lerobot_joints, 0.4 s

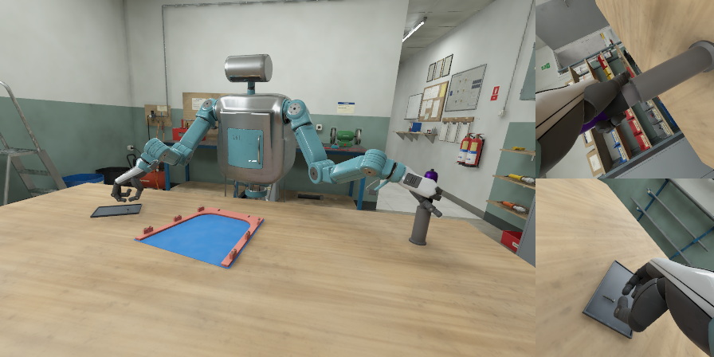R joints 48 9 -31 78 -9 -93 74, 626 -212 32, 7 5 -100, 64 -77 1, 0, tips 18 37 106, 19 58 108, 7 43 74. L joints 28 28 42 82 -46 -64 -26, 319 787 146, -65 66 -36, -72 -70 2, 0, tips 66 -95 79, 21 -30 76, 5 -27 63. Torso joints 249. Base. Camera 1187 598 353, -89 -40 -24, -42 91 4
{"right_j1.pos": 48.4, "right_j2.pos": 9.3, "right_j3.pos": -31.3, "right_j4.pos": 78.1, "right_j5.pos": -9.3, "right_j6.pos": -93.3, "right_j7.pos": 74.3, "right_grip.pos": 0, "right_thumb_x.pos": 17.5, "right_thumb_y.pos": 37.0, "right_thumb_z.pos": 106.3, "right_index_x.pos": 18.6, "right_index_y.pos": 57.6, "right_index_z.pos": 108.0, "right_middle_x.pos": 6.5, "right_middle_y.pos": 43.1, "right_middle_z.pos": 74.4, "left_j1.pos": 27.8, "left_j2.pos": 27.9, "left_j3.pos": 41.6, "left_j4.pos": 81.9, "left_j5.pos": -46.3, "left_j6.pos": -64.4, "left_j7.pos": -25.8, "left_grip.pos": 0, "left_thumb_x.pos": 66.1, "left_thumb_y.pos": -95.4, "left_thumb_z.pos": 79.0, "left_index_x.pos": 21.0, "left_index_y.pos": -29.7, "left_index_z.pos": 76.0, "left_middle_x.pos": 5.2, "left_middle_y.pos": -27.0, "left_middle_z.pos": 62.6, "t1.pos": 249.0, "forward.pos": 0.0, "left.pos": 0.0, "turn_left.pos": 0.0}

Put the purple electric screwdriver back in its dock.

{"right_j1.pos": 48.5, "right_j2.pos": 9.2, "right_j3.pos": -31.4, "right_j4.pos": 77.9, "right_j5.pos": -9.4, "right_j6.pos": -93.3, "right_j7.pos": 74.3, "right_grip.pos": 0, "right_thumb_x.pos": 17.2, "right_thumb_y.pos": 36.5, "right_thumb_z.pos": 105.9, "right_index_x.pos": 18.1, "right_index_y.pos": 57.6, "right_index_z.pos": 107.5, "right_middle_x.pos": 6.5, "right_middle_y.pos": 43.2, "right_middle_z.pos": 74.6, "left_j1.pos": 28.4, "left_j2.pos": 28.0, "left_j3.pos": 41.3, "left_j4.pos": 81.2, "left_j5.pos": -47.0, "left_j6.pos": -64.7, "left_j7.pos": -25.4, "left_grip.pos": 0, "left_thumb_x.pos": 64.6, "left_thumb_y.pos": -95.4, "left_thumb_z.pos": 80.1, "left_index_x.pos": 22.8, "left_index_y.pos": -70.5, "left_index_z.pos": 102.9, "left_middle_x.pos": 5.2, "left_middle_y.pos": -62.4, "left_middle_z.pos": 105.0, "t1.pos": 249.1, "forward.pos": 0.0, "left.pos": 0.0, "turn_left.pos": 0.0}
